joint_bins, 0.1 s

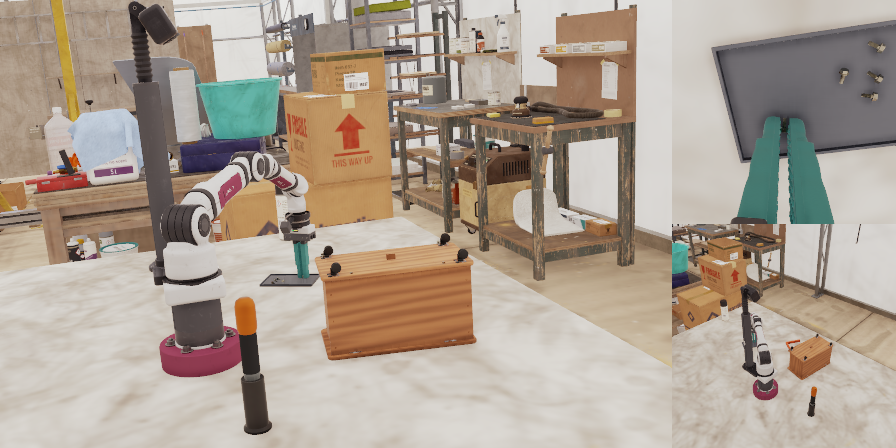R joints -55 71 45 -21 75 -14, 317 460 16, 1 0 -100, -75 66 -1, 6. Camera -60 -1504 608, 23 95 -22, 96 -25 -8

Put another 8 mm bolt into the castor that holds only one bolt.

129 124 133 128 127 124 0
